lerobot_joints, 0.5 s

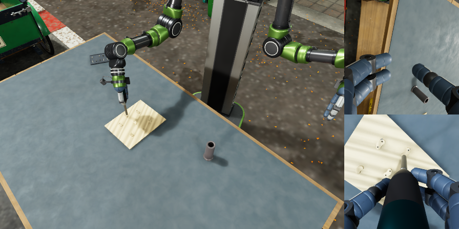R joints 15 14 89 30 -73 134, 600 -300 140, 2 3 -100, -87 -50 -3, 20, tips 0 -19 145, 12 19 146, -12 17 145. L joints 68 1 112 70 -86 114, 400 542 257, 54 -8 -84, 82 -15 55, 26, tips 0 22 146, 12 -21 147, -12 -21 147. Torso joints 698. Base. Camera 1194 251 992, -56 -28 -78, -44 90 0
{"right_j1.pos": 15.0, "right_j2.pos": 13.8, "right_j3.pos": 88.6, "right_j4.pos": 29.9, "right_j5.pos": -73.2, "right_j6.pos": 134.0, "right_grip.pos": 16, "right_thumb_x.pos": 0.0, "right_thumb_y.pos": -19.1, "right_thumb_z.pos": 145.1, "right_index_x.pos": 11.5, "right_index_y.pos": 19.2, "right_index_z.pos": 146.0, "right_middle_x.pos": -11.5, "right_middle_y.pos": 17.0, "right_middle_z.pos": 145.5, "left_j1.pos": 68.4, "left_j2.pos": 1.3, "left_j3.pos": 111.7, "left_j4.pos": 70.1, "left_j5.pos": -86.0, "left_j6.pos": 114.3, "left_grip.pos": 20, "left_thumb_x.pos": 0.0, "left_thumb_y.pos": 22.1, "left_thumb_z.pos": 145.6, "left_index_x.pos": 11.5, "left_index_y.pos": -20.9, "left_index_z.pos": 146.8, "left_middle_x.pos": -11.5, "left_middle_y.pos": -20.7, "left_middle_z.pos": 146.7, "t1.pos": 698.5, "forward.pos": 0.0, "left.pos": 0.0, "turn_left.pos": 0.0}

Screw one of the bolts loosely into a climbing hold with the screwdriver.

{"right_j1.pos": 15.1, "right_j2.pos": 13.9, "right_j3.pos": 88.4, "right_j4.pos": 30.0, "right_j5.pos": -73.2, "right_j6.pos": 133.8, "right_grip.pos": 5, "right_thumb_x.pos": 0.0, "right_thumb_y.pos": 1.0, "right_thumb_z.pos": 137.1, "right_index_x.pos": 11.5, "right_index_y.pos": 0.9, "right_index_z.pos": 138.3, "right_middle_x.pos": -11.5, "right_middle_y.pos": 0.2, "right_middle_z.pos": 137.8, "left_j1.pos": 68.4, "left_j2.pos": 1.3, "left_j3.pos": 111.7, "left_j4.pos": 70.1, "left_j5.pos": -86.0, "left_j6.pos": 114.3, "left_grip.pos": 21, "left_thumb_x.pos": 0.0, "left_thumb_y.pos": 22.2, "left_thumb_z.pos": 145.6, "left_index_x.pos": 11.5, "left_index_y.pos": -20.2, "left_index_z.pos": 146.8, "left_middle_x.pos": -11.5, "left_middle_y.pos": -20.7, "left_middle_z.pos": 146.6, "t1.pos": 698.6, "forward.pos": 0.0, "left.pos": -0.1, "turn_left.pos": 0.0}
